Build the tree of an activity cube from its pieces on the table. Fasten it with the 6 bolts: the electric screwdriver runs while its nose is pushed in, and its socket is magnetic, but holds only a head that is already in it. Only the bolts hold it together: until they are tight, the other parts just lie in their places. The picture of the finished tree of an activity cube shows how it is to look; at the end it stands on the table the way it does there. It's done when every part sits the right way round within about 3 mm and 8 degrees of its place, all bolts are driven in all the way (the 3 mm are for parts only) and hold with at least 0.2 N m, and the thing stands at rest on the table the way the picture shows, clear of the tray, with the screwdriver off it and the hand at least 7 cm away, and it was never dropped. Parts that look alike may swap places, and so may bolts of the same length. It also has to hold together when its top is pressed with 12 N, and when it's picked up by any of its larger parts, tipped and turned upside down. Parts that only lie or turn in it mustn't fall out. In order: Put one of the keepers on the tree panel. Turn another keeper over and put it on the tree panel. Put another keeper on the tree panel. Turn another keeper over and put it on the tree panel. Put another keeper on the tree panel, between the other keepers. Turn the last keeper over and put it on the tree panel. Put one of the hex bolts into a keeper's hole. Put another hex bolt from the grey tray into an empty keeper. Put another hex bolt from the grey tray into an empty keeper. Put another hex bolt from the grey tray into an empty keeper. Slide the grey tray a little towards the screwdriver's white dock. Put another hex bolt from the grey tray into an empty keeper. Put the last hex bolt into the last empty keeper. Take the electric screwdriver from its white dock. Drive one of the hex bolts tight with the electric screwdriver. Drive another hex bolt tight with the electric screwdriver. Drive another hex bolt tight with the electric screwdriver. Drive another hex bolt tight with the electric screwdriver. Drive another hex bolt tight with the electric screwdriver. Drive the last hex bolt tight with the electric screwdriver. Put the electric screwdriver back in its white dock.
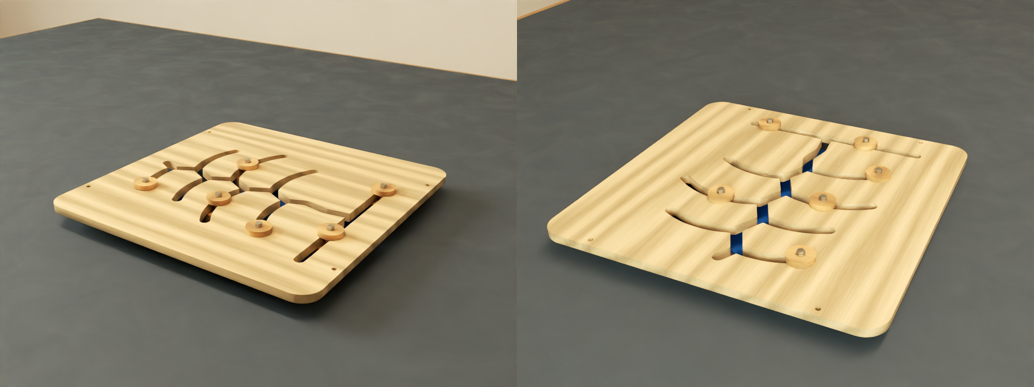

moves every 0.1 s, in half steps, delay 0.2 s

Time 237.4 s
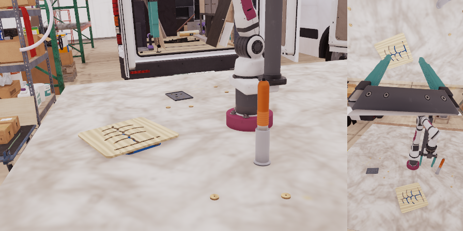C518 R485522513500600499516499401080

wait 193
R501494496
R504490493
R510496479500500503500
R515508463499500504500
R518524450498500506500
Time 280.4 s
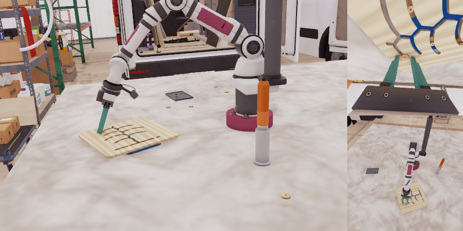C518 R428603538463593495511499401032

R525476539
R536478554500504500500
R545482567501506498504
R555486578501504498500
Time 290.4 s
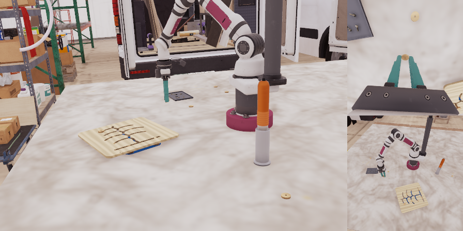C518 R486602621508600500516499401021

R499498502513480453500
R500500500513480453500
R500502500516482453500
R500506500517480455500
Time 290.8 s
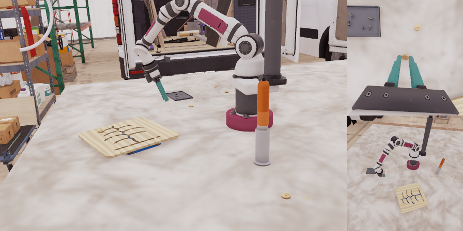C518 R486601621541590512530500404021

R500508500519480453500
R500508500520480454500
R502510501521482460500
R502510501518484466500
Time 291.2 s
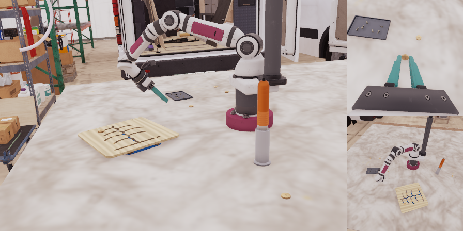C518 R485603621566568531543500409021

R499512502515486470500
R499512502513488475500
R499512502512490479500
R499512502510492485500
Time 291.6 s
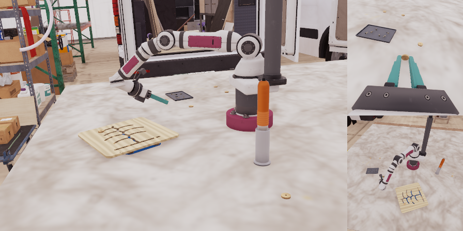C518 R485605621575547545551500414021

R499514502506494490500
R500512500504496495500
R500508500501498498500
hold
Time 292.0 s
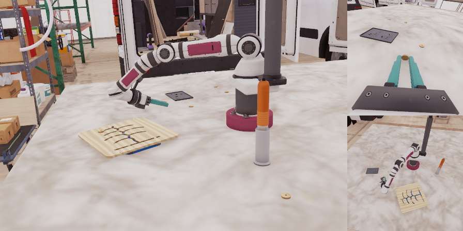C518 R485608621577538551555500417021

hold
hold
hold
hold
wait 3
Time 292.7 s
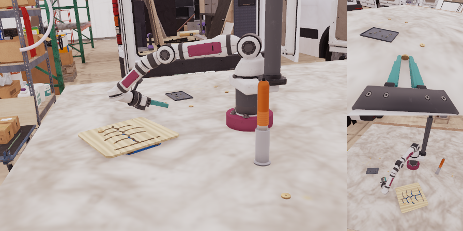C518 R485608621577538551555500417021

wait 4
R500502500
hold
R500502500
hold
R500502500
hold
R500502500
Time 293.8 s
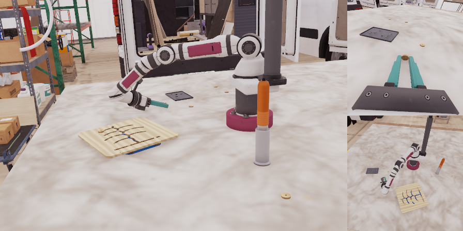C518 R485609621577538551555500417021

hold
R500502500
hold
R500502500
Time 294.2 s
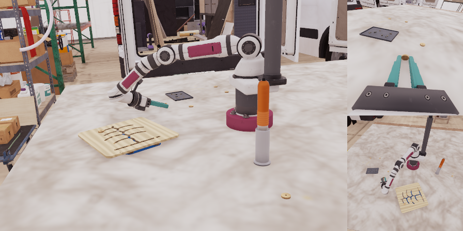C518 R485609621577538551555500417021

hold
R500502500
hold
R500500500
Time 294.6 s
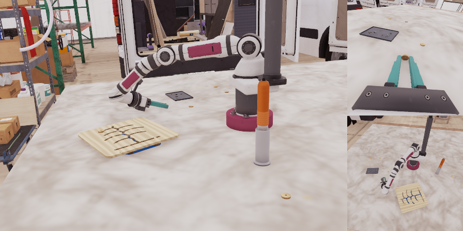C518 R485609621577538551555500417021

hold
hold
hold
hold
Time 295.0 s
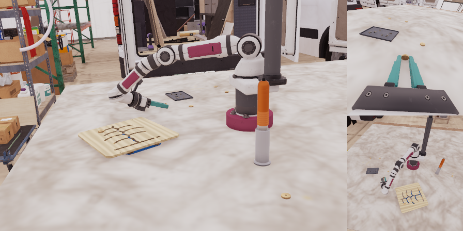C518 R485609621577538551555500417021

hold
hold
hold
R500500500500500500515
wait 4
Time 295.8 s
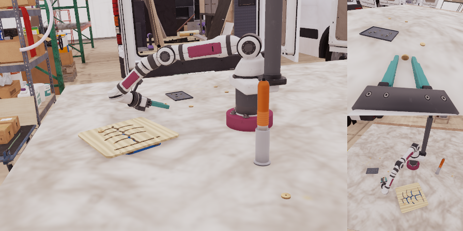C518 R485609621577538551555500417036

R500500500499500502500
R502500501497500503500
R500498503494500508500
R500498503491500514500
R502496501487500518500
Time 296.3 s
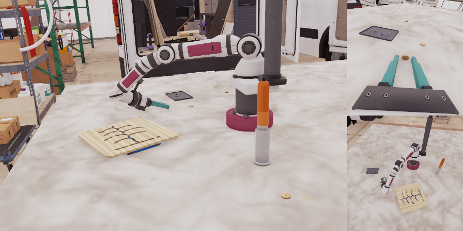C518 R485609622576542550555500417036

R502496501483500523500
R502496501481502529500
R503498500480502530500
R501498498478500529500
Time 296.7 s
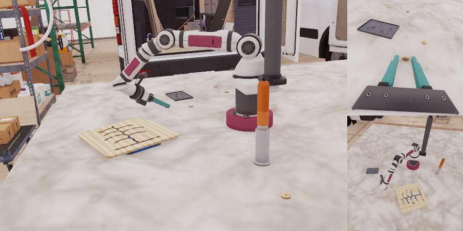C518 R486608622567559545555500417036

R500498500478500529500
R500500500481502529500
R500500500481502529500
R500500500480500530500
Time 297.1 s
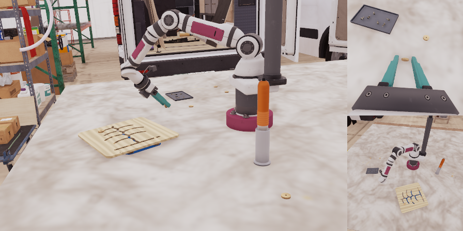C518 R486608622550580533555500417036

R500502500480500530500
R500502500480500527500
R500502500480500527500
R500502500478500529500
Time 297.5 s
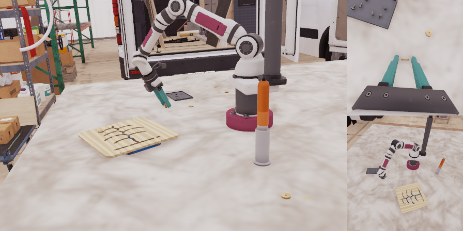C518 R486609622533592521555499417036

R500502500480500530500
R499502502481500529500
R500502500480500527500
R500500500478500529500
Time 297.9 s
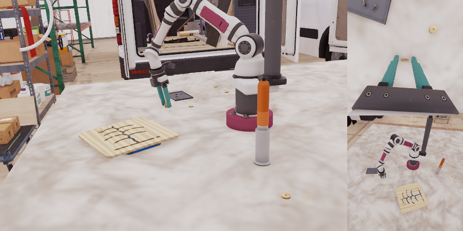C518 R486609622512599507556499417036

R500498500480500530500
R500498500481500529500
R498498499481500529500
R500498497478500529500
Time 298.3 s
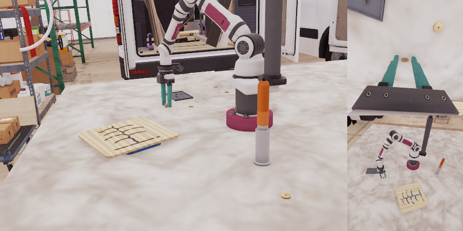C518 R486609622490599492556499417036

R498498499478500529500
R498498499481500529500
R500498500481500529500
R500498500481500529500
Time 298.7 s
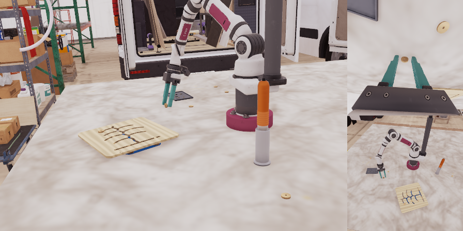C518 R486609622470593478556499417036

R500498500481500529500
R499496502484500526500
R499496502486500522500
R500498500487500518500
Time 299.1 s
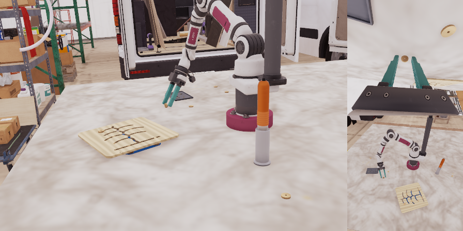C518 R486608622451581466556499417036

R500500500490500515500
R502500501494500510500
R503500500495500506500
hold
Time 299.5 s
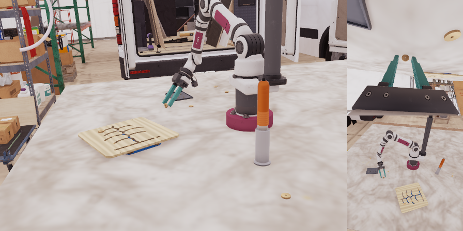C518 R486608622443572460557500418036

R500500500499500502500
hold
hold
hold
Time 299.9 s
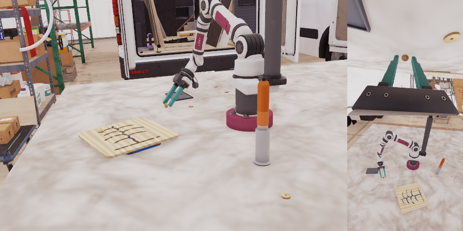C518 R486608622442570459557499418036

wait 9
R500502500
R500506500
R500510500
R500510500
R500510500
R500510500
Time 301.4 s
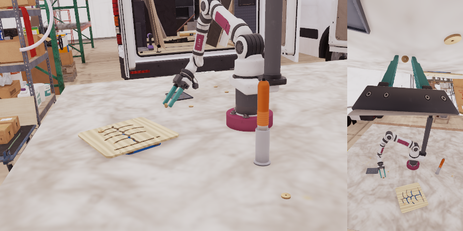C518 R486609622442570459557499418036

R500500500
hold
hold
hold
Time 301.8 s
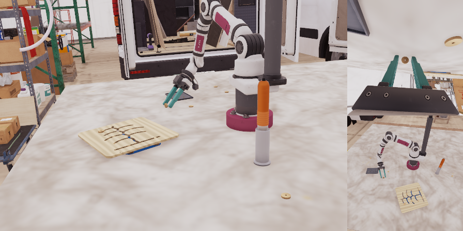C518 R486609623441570459557499418036

hold
R500500500500500500495
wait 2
R500500500500500500495
hold
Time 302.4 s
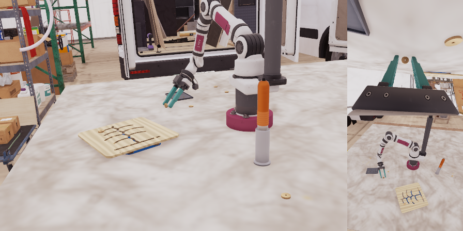C518 R486609623442570459557499418031

R500500500500500500495
hold
R500500500500500500495
hold
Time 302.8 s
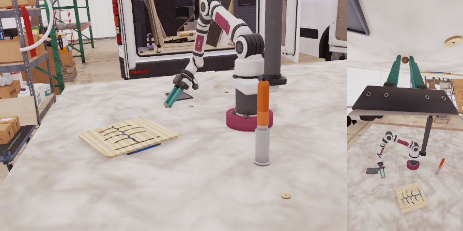C518 R486609623442570459557499418022

hold
hold
R500500500500500500495
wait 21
R501496498
R500488497
R499478489503500497500
